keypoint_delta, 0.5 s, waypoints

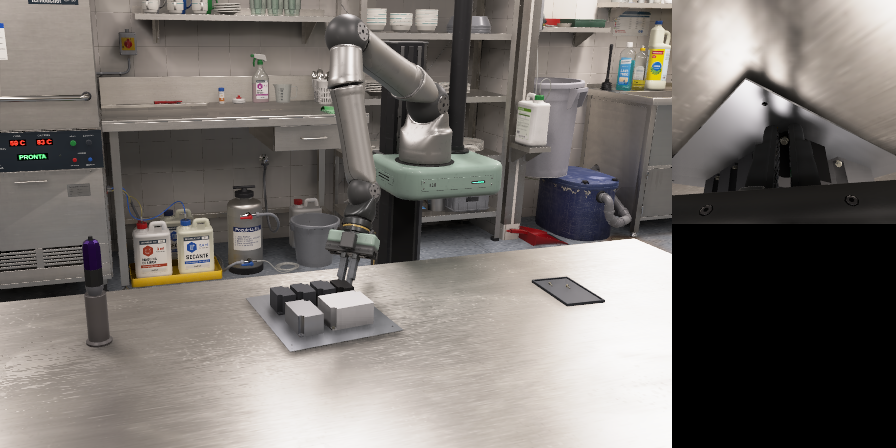R 27 572 1427, -19 84 -51, 94 0 -35, 8. Base. Camera 595, 0 29 96, 100 -2 0

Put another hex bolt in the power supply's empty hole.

R514444521500503504509503503 B500500500
